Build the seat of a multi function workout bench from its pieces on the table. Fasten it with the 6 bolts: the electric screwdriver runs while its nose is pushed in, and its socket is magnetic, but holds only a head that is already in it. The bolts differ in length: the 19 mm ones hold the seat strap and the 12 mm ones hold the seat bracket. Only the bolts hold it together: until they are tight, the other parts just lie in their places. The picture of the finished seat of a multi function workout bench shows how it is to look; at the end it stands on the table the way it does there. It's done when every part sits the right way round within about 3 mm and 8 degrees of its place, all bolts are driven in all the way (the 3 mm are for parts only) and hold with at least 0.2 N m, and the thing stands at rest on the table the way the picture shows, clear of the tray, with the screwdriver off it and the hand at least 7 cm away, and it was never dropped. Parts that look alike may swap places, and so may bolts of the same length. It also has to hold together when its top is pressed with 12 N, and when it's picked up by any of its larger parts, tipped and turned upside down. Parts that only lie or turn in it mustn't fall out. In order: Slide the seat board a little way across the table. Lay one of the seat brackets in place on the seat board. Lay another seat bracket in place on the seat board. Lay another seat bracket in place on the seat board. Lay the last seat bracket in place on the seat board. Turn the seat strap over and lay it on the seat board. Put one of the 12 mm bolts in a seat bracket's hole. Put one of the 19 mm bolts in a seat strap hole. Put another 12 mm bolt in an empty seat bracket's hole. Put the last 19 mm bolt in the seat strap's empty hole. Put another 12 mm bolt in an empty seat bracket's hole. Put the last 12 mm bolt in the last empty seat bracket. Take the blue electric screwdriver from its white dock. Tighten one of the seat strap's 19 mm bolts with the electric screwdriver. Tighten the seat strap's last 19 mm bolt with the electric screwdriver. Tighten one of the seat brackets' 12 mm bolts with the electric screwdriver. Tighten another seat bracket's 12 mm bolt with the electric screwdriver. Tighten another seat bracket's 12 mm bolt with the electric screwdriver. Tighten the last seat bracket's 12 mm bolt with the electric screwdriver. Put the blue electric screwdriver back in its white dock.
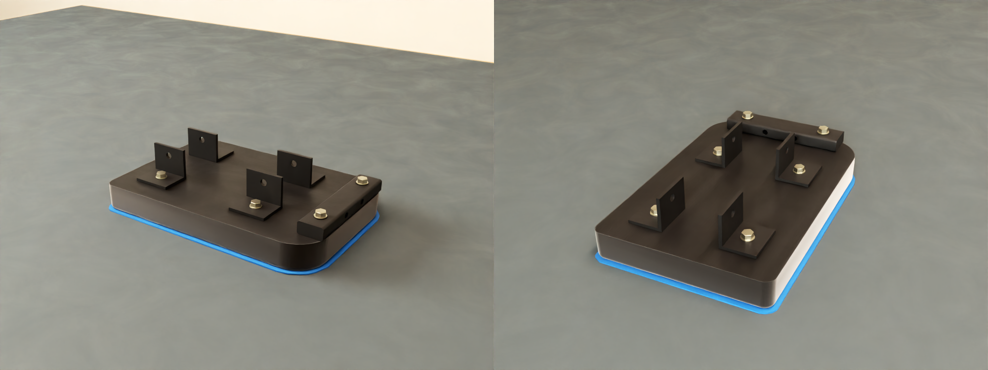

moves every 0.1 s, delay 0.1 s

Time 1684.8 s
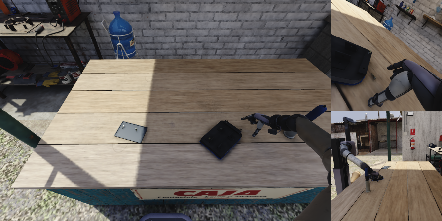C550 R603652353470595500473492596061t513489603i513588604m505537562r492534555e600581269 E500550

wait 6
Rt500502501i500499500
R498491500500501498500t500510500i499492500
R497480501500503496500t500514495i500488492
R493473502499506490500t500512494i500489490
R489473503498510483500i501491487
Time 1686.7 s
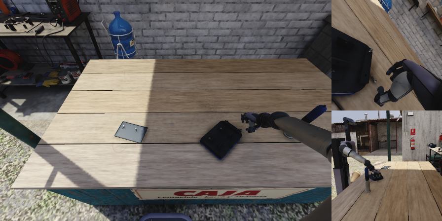C550 R599654355498600500489500599021t513514591i514557591m505537562r492534555e601571268 E500550

R499507499t500499499i500498499m500500499r500500499
R499505499t500501499i501495498m500500497r500500497
R499503499t500501499i501495498
Rm500500497r500500498
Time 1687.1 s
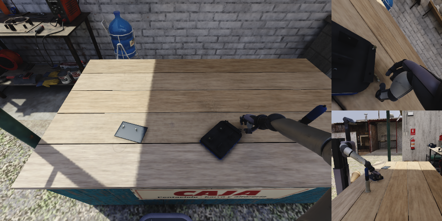C550 R599657354500600499489501599014t514519590i515554591m505537561r492534554e601572270 E500550

Rt500503500m500500497r500500498
Ri500499500r500500498
Rt501502500m500500497r500500498
Rt501502500i499505502m500501503r500500504
Rt500501501m500500504
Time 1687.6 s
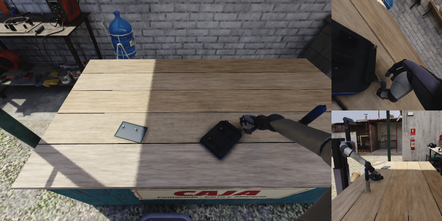C550 R599657354500600499489501599008t514523590i515550589m505537557r492534551e600572270 E500550

Rt500500501m500499506
Rm500499503
hold
hold
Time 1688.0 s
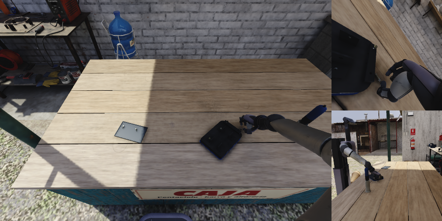C550 R599657354500600499489500599009t514524590i515555591m505536562r492534555e600572270 E500550

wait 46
R497503500500501499500
R494509500500502499500
R493512500
R494512499500502500500
R496510499
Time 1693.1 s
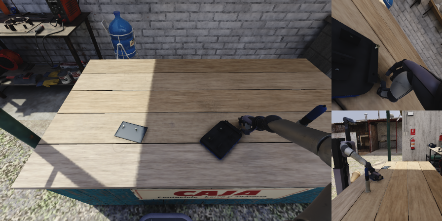C550 R598660355500600499491501600009t514524590i515555591m505536562r492534555e599572272 E500550

R498509499
hold
R499503499
R499503499
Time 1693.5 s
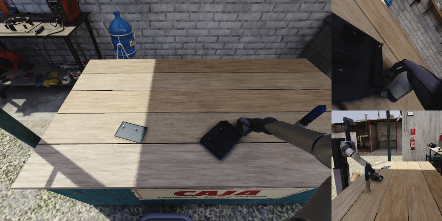C550 R598662355500600500492500600009t514524590i515555591m505536562r492534555e599573273 E500550

Ri500500501
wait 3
Rt500500501i499501502
hold
hold
Rt500501500i500500501
Rt500503499i500498500
Rt501506498i501495498m500500498r500500498
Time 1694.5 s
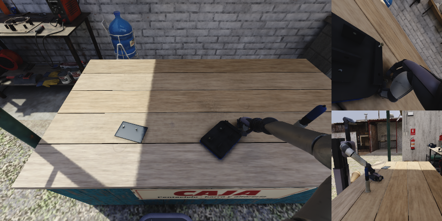C550 R598662355500600500492500600008t514525590i515554591m505536562r492534555e599573273 E500550

Rt501506498i501494498m500500497
Rr500500497
Rt500503499m500500497
Ri500498500r500500498
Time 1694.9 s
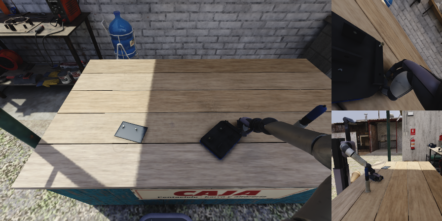C550 R598663355500600500492500600000t515531588i516549589m505536559r492534552e599573273 E500550

Rt500502500i500498501m500500497r500500498
Rt500502500i500497500r500500498
Rt500503500m500500497r500500498
Ri500497500r500500498
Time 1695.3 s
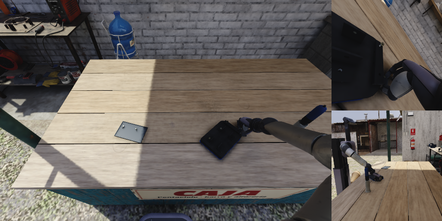C550 R598663355500600500492500600000t515532588i516546589m505536556r492534550e599573273 E500550

Rt500503499r500501498
Ri500497500m500501499
Rt500504499m500501499r500501499
Rm500501499r500501499
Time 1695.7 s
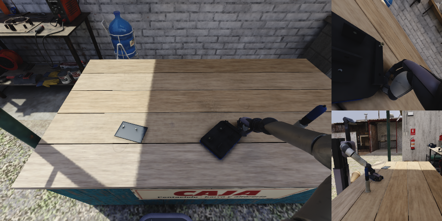C550 R598663355500600500492500600000t515533588i516546589m505537554r492535548e599573273 E500550

Ri501497499m500501499
Ri501496499
hold
hold
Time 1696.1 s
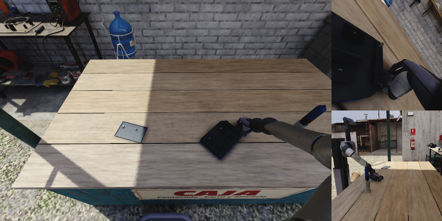C550 R598663355500600500492500600000t515534589i517545589m505538553r492536547e599573273 E500550

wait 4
Rt501504498
R499500498t501503499i500497500
R499498499i500498500
R500495499t501502500
R500491499m500500501e503498495
R500487499
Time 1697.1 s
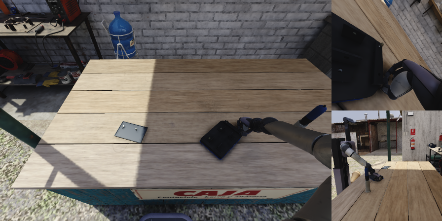C550 R598662355500600500492500600000t515534589i516545590m505538553r492536547e599573273 E500550

R499484500t500502499r500500501
R499485500m500499501
hold
hold
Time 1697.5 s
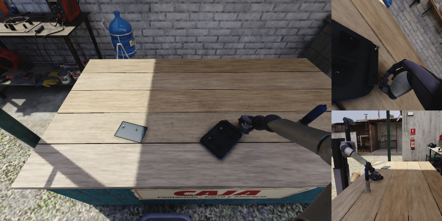C550 R598658355500600500492500600000t516534589i516545591m505538554r492536548e600571271 E500550

hold
Rm500500501
hold
hold
Rr500499501
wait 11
Rt500501500
hold
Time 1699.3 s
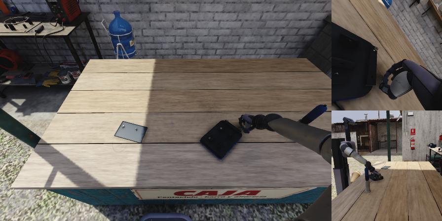C550 R598657355500600499492501600000t516534589i516545591m505537555r492535549e600570271 E500550

hold
hold
Rt500502499
hold
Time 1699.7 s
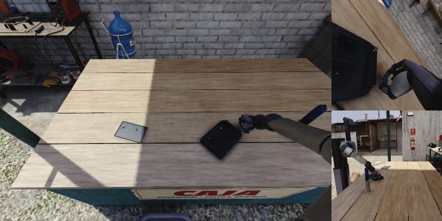C550 R598657355500600499492501600000t516533590i516545591m505537555r492535549e600570271 E500550

hold
Ri500497499
hold
hold
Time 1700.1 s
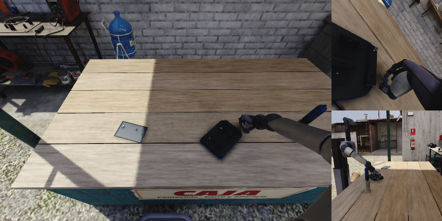C550 R598657355500600499492501600000t515534590i516545591m505537555r492535549e600570271 E500550

hold
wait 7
Ri501497498
hold
hold
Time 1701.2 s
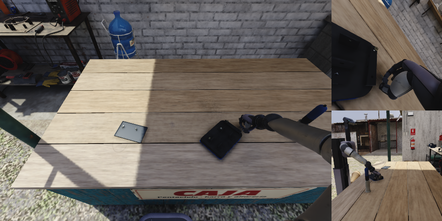C550 R598657355500600499492501600000t515533590i516545591m505537555r492535549e600570271 E500550

hold
hold
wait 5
Rt500502500
hold
